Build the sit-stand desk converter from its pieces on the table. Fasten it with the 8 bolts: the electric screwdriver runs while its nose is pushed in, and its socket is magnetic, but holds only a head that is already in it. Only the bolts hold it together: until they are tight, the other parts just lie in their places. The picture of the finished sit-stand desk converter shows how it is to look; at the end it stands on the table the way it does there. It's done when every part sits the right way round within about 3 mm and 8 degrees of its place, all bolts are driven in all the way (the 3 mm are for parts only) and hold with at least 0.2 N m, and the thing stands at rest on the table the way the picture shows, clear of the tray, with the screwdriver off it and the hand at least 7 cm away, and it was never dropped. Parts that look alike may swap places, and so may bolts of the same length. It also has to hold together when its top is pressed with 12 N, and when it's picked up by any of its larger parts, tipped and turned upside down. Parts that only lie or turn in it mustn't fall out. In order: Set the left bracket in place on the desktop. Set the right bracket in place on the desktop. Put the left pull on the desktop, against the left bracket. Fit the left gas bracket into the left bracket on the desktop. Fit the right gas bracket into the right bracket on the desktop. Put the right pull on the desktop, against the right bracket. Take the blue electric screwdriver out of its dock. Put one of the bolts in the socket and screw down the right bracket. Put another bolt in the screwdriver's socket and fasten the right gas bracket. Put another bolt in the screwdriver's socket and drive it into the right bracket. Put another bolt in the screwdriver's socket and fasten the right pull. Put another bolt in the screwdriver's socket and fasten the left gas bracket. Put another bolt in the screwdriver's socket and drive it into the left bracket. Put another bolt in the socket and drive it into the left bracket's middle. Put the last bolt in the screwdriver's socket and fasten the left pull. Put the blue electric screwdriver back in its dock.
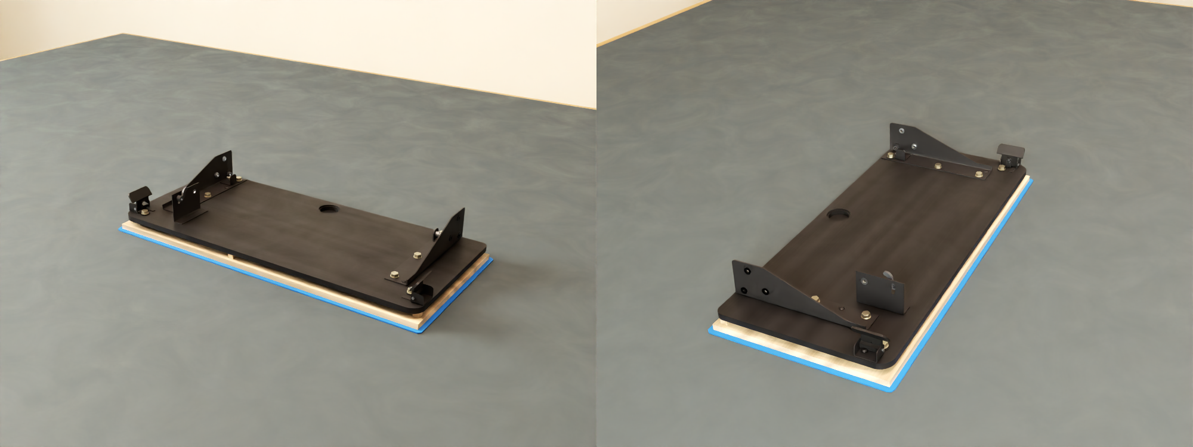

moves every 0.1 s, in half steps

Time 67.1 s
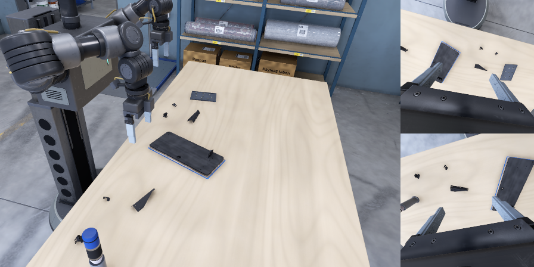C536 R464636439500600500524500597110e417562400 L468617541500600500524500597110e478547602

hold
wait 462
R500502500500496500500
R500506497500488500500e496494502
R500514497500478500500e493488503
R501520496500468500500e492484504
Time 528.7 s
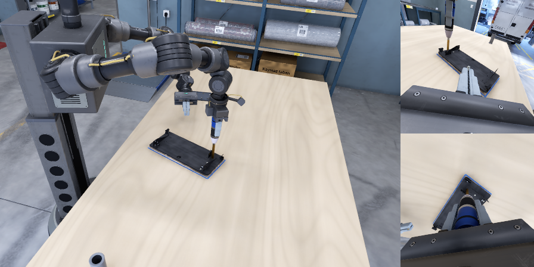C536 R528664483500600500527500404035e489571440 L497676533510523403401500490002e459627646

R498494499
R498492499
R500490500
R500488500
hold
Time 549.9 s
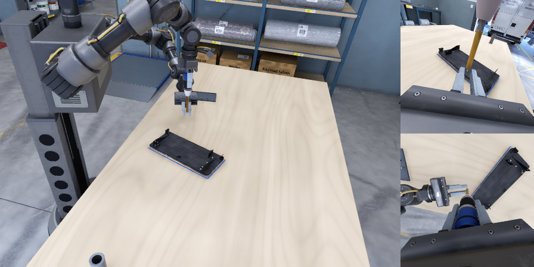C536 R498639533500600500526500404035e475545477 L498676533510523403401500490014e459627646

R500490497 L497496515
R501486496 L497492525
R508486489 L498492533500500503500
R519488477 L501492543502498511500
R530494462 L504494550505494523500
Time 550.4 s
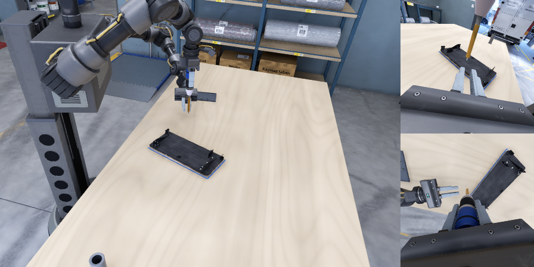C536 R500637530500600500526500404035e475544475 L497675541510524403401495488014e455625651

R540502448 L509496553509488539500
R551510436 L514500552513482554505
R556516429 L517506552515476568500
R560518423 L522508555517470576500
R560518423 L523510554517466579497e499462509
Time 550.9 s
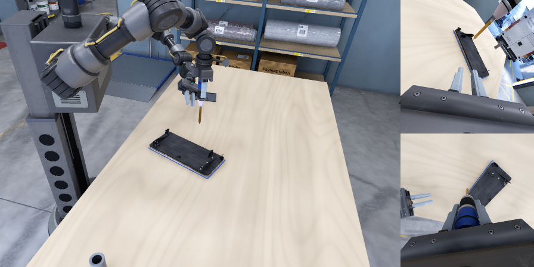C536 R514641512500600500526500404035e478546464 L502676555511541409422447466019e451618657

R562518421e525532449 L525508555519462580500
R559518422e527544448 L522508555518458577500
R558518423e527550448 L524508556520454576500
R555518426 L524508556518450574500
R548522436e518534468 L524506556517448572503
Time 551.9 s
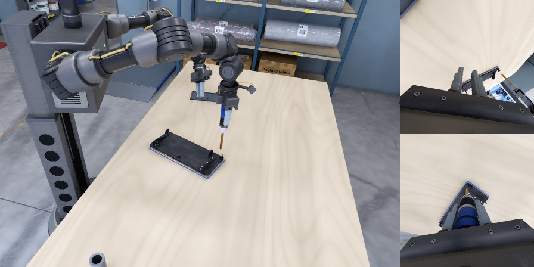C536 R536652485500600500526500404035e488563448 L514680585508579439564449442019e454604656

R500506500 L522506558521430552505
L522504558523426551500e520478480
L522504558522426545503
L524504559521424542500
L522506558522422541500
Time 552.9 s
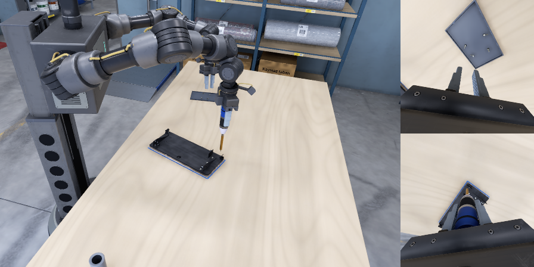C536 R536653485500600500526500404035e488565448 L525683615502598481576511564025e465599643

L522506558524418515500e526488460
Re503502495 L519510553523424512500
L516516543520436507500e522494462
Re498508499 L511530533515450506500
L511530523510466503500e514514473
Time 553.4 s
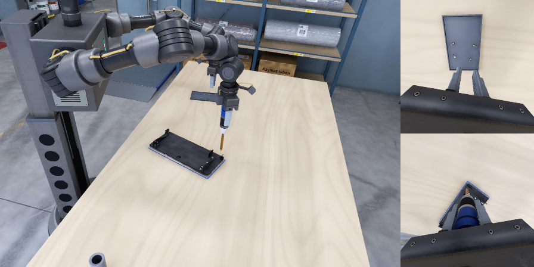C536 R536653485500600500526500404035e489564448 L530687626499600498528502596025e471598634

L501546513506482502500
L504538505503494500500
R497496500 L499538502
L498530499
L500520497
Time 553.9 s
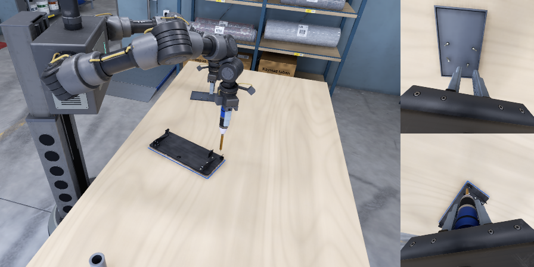C536 R536653485500600500526500404035e488566448 L530696627499600500523500597025e473605631

L500510500
L500504500
hold
hold
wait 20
L499498502500500500495
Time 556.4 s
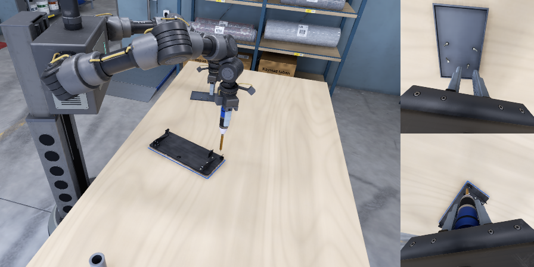C536 R536653485500600500526500404035e488566448 L530697627499600500524500597025e473606630

R500502500 L500500500
R500508500 L498504499500500500486
R498516499 L500510497
R500520497 L500512500
R500522497 L500514500
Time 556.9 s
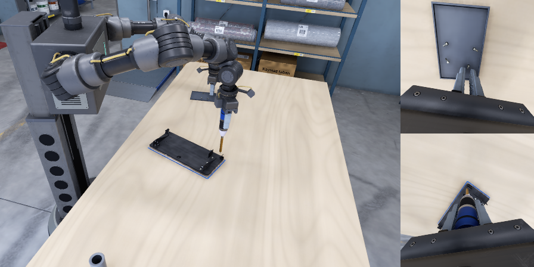C536 R536656485500600500526500404035e489568447 L530699627499600500524500597011e473607630

R500522500 L500512500
R500516500 L500508500
R500510500 L500504500501500498489
R498504499 L498502499
R498504499
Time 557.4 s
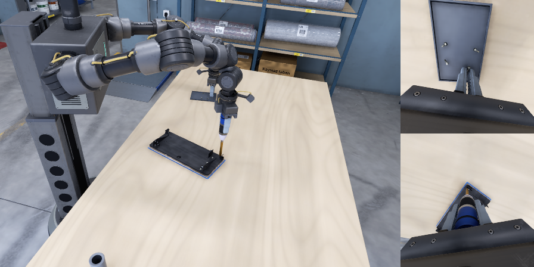C536 R536661485500600500526500404035e490570447 L530701627500600500524500597002e473608630

R500502500
R500502500
hold
hold
hold
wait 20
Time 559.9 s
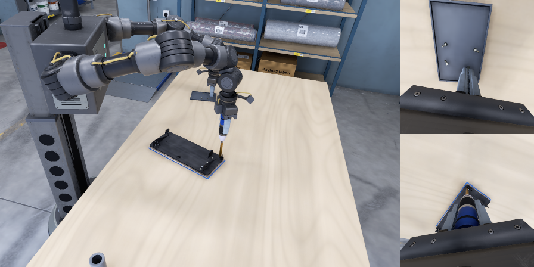C536 R536662485500600500526500404035e490571447 L530701627499600500524500597002e473608630

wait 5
R499500502
R499502502
R499504502
R500504500
R500504500
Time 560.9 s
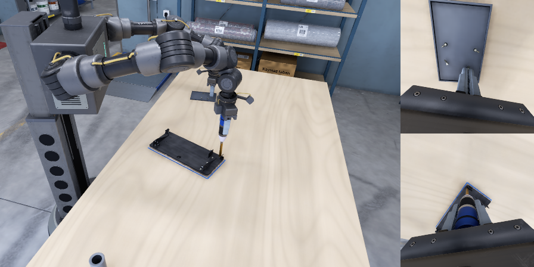C536 R536663485500600500526500404035e490571447 L530701627500600500524500597002e473608630

R500506500
hold
R500506500
hold
hold
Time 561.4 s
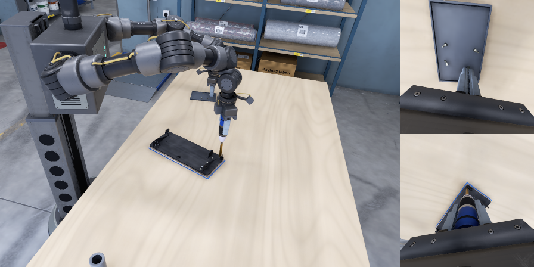C536 R536663485500600500526500404035e490572447 L530701627500600500524500597002e473608630

hold
hold
hold
hold
hold
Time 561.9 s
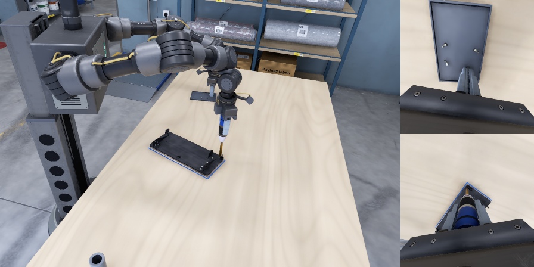C536 R536663485500600500526500404035e490572447 L530701627500600500524500597002e473608630

hold
hold
hold
hold
hold
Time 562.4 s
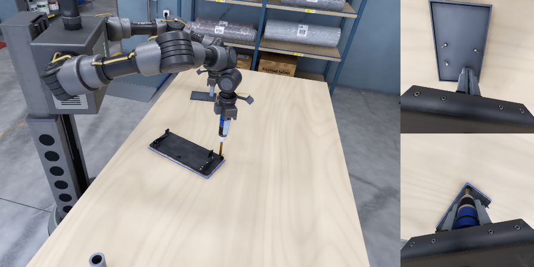C536 R536663485500600500526500404035e490572447 L530701627500600500524500597002e473608630

hold
hold
hold
L502500501
L500496500
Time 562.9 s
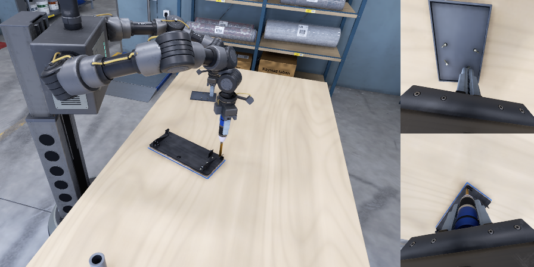C536 R536663485500600500526500404035e490572447 L530701627500600500524500597002e473608630

R500506500 L500486500
L500476500
L502468501
R500506500 L500464500
R500508500 L500458500499500502500
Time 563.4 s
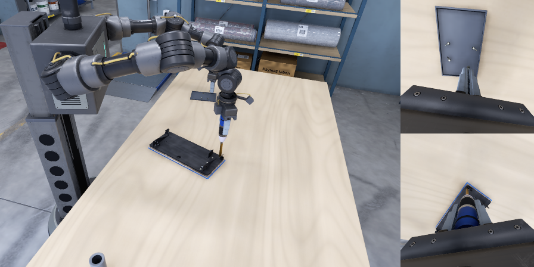C536 R536663485500600500526500404035e491572447 L530694627500600500524500597002e473605631

L500456497497502500500
L499460492496512499500
L496466482494524498500
L489474470488542496500
R500508500 L484482461484556496500
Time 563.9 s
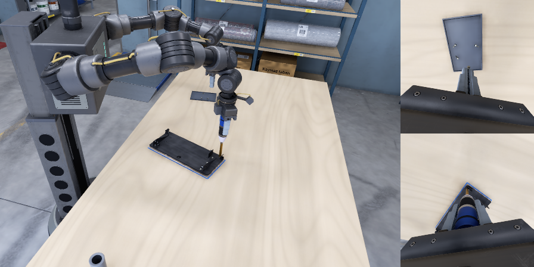C536 R536663485500600500526500404035e491572447 L528685622501600494544505589002e470598635

L481490452480570490500e477482535
L479496443478578486500
L479498440476582483500
L477498439475584480500
L478496442476582475500
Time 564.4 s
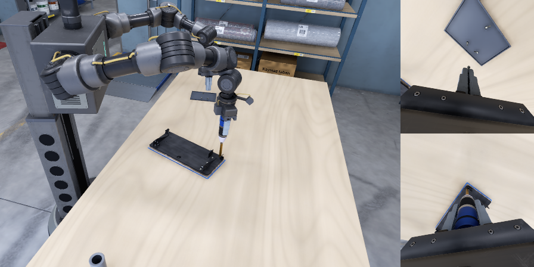C536 R536664485500600500526500404035e491572447 L523684609503597475589508544002e465596644

R500508500 L476496441477582471500e476500530
L477498439476582465500
L477496439477580464500
L479496440478576459500
L479496440477574456500
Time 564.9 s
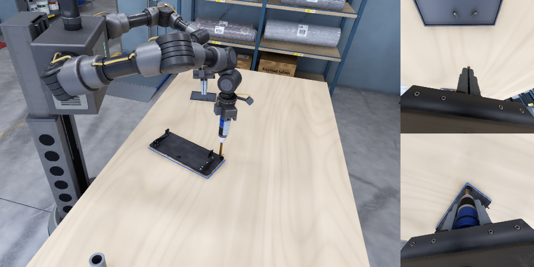C536 R536664485500600500526500404035e491572447 L517683592506587451592476469002e459597650

R500508500 L477496439478572452500e484510518
L478494442479570450500
L476494441478568445500
L476498441479566443500
L478494442480562439500
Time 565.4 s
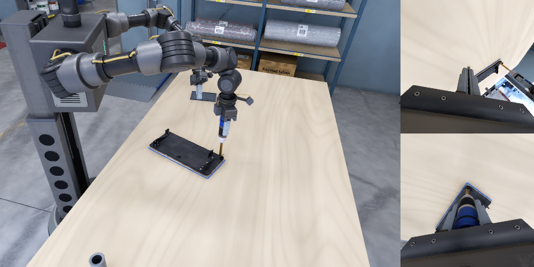C536 R536664485500600500526500404035e491572447 L511681577508573432538434435002e456601654

R500508500 L478494442479560436500
L476494444479556433500
L478494445480554432500
L476494444483550428500e500524500
L478494442482548426500
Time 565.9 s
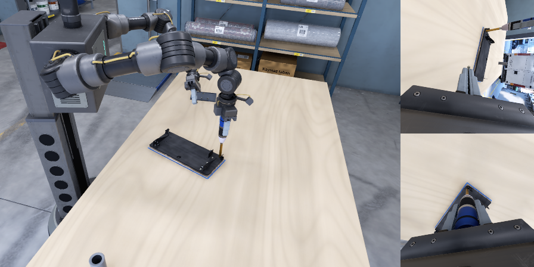C536 R536664485500600500527500404035e491572447 L505680562510554417461425446002e455607656

L478492442480544424500
L478490445480540424500
L476492444481536420500e508534489
L476492444481534420500
L480494446484528427500
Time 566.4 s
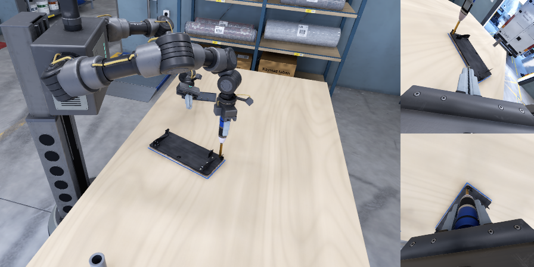C536 R536664485500600500526500404035e491573447 L499677547510533406408468479002e456616653

L483494448485522435500
L487496449489516450500
L493498451491510464500
L499500460495504479500
L502500467499502492500
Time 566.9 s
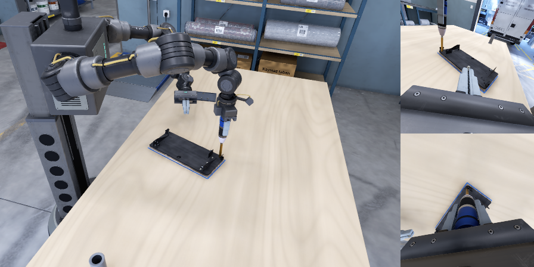C536 R536664485500600500526500404035e491573447 L497676536510522403401500490002e460623647

L503500475
L503500485
L501502491
hold
L500500500
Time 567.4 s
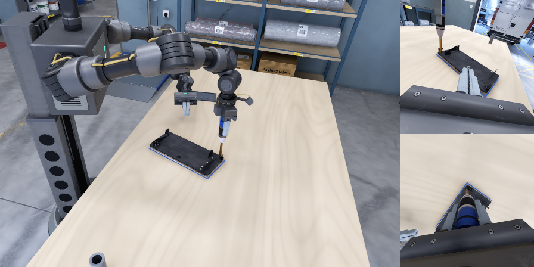C536 R536664485500600500526500404035e491573447 L497676532510522403400500490002e462624644

hold
hold
hold
hold
hold
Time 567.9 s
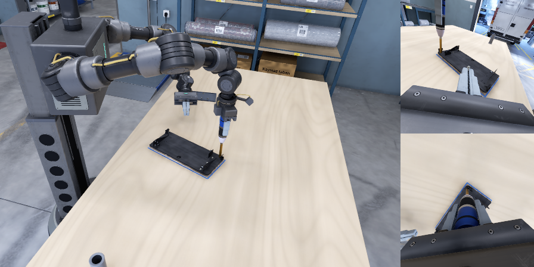C536 R536664485500600500526500404035e491573447 L497676533510522403400500490002e462624645

hold
hold
hold
hold
R500504500
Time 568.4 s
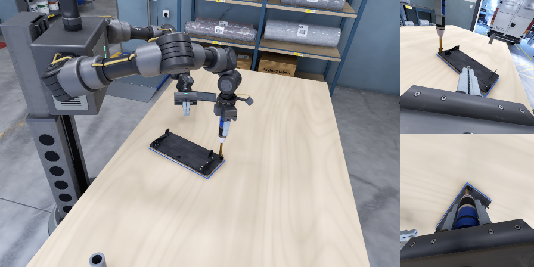C536 R536664485500600500526500404035e491573447 L497676533510522403400500490002e462624645

R500500500
R500496500
R500492500
R500492500
R500488500
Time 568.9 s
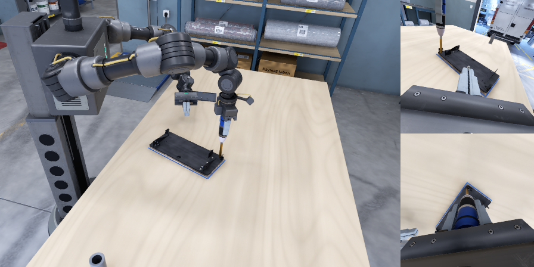C536 R536663485500600500526500404035e490572447 L498676533510522403400500490002e462624645

hold
hold
hold
hold
hold
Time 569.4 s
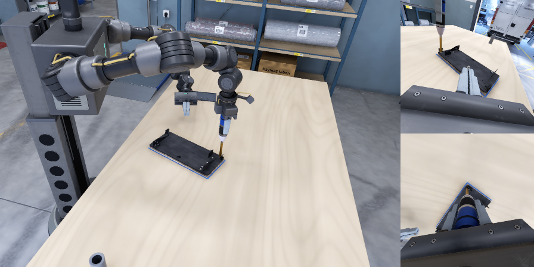C536 R536662485500600500526500404035e490572447 L497676533510522403401500490002e462624645

hold
hold
hold
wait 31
R500496500
R500492500
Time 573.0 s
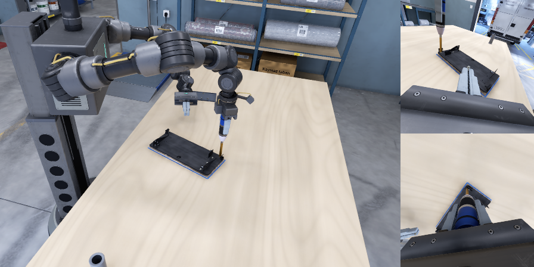C536 R536662485500600500526500404035e490572447 L497676533510522403400500490002e462624645

R497484500
R497474500
R496466502
R494458508500506500500
R486454517500514500500
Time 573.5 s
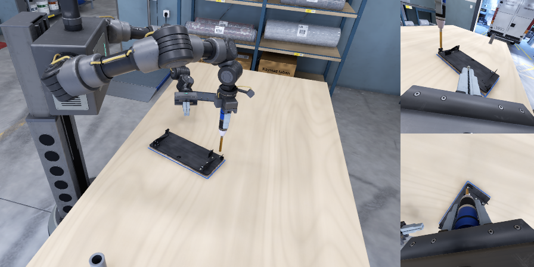C536 R535655486500600500524500403035e489568447 L497676533510522403400500490002e462624645

R476454530500524500500
R466456544500534500500
R454462558500544500500e495476521
R447464568500552500500e493472527
R445466574500558500500e489468536
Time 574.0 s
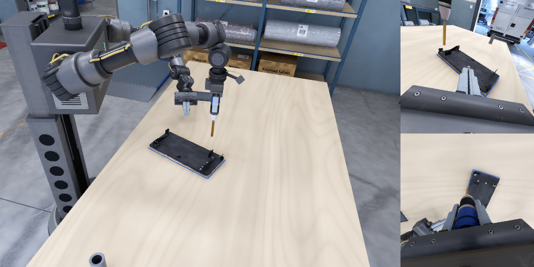C536 R526646497500600500492500400035e486562451 L497676533510522403400500490002e462623644

R442466574500560500500e487468542
R442464574500560500500e483466544
R440464573500560500500
R440466573502560501500e481470548
R442468574502560501500
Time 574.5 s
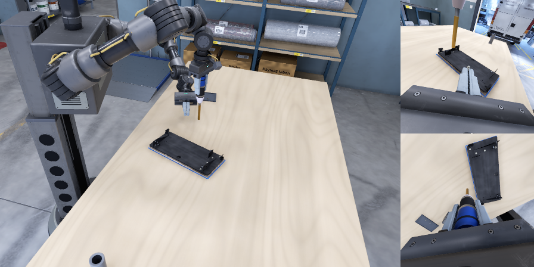C536 R510637518500600500438500421035e483554462 L497676533510522403400500490002e462623644

R443468572500560500500e478472555
R447474568500554500500e477472552
R454482558500546500500
R464492543502536501500
R476500530502526501500
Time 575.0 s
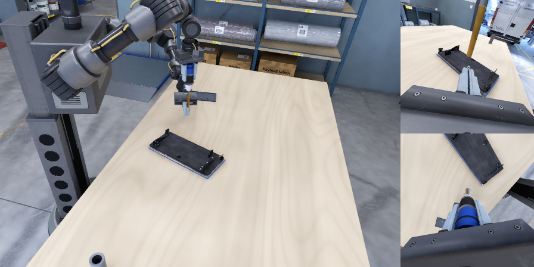C536 R498633533500600500412500453035e478550474 L497676533510522403400500490002e462623644

R487506518502516501500
R494506508
R496504502
hold
hold
hold
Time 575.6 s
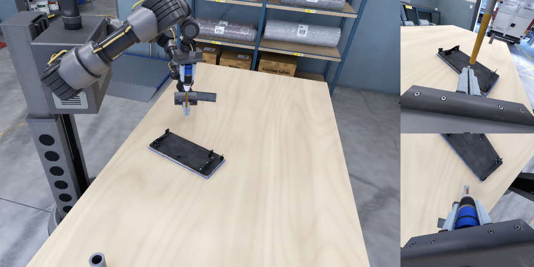C536 R497634535500600501410500457035e479551475 L497676533510522403400500490002e462623644

R500498500
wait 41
R500500497
R500502497
R502504494
R501508491
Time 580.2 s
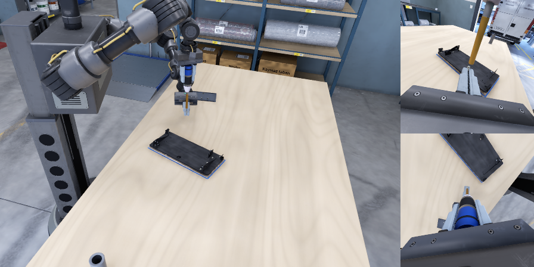C536 R497635534500600501410500457035e479552475 L497676533510522403400500490002e462623644

R503510490
R501510491
R501508496
R498506499
R500504500
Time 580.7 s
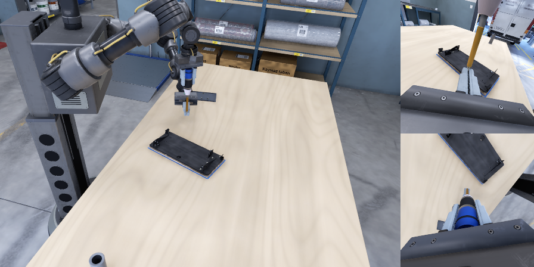C536 R497638533500600501410500457035e481553473 L497676533510522403400500490002e462623644

hold
hold
R501498498
R500498500
R499500502
R497500500498500499500
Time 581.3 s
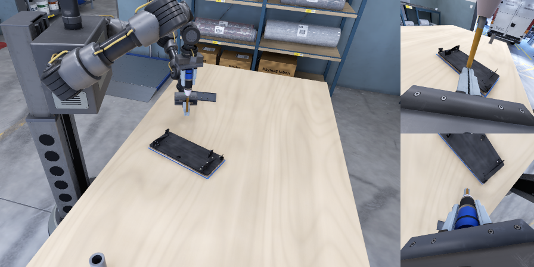C536 R498638532500600501410500457035e481554473 L497676533510522403401500490002e462623644

R497498500
R497498498
R498498496
hold
R501500498
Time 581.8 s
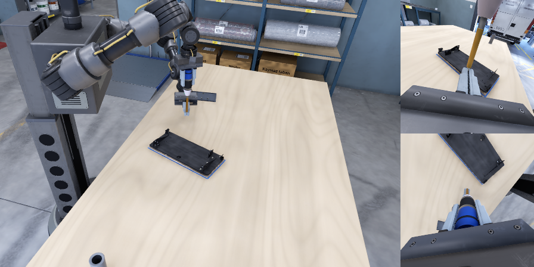C536 R497639532500600501410501457035e481554473 L497676532510522403400500490002e462623644

R500500500499484502500e493492507
R500500500498452499500
R497498500498424499500
R498496499498414499500
R500498500498412499500
